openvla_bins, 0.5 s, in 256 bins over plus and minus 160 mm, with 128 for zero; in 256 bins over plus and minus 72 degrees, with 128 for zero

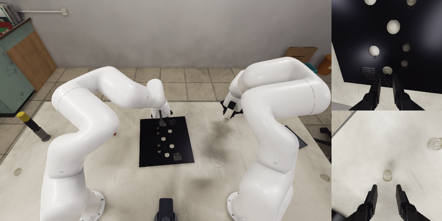R 379 13 955, -2 67 75, 80 46 -39, 39. L -16 52 950, 14 64 75, -99 16 5, 24. Camera 806, 0 -66 -75

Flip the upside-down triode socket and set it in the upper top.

128 133 133 128 128 127 112 127 132 133 128 128 128 39
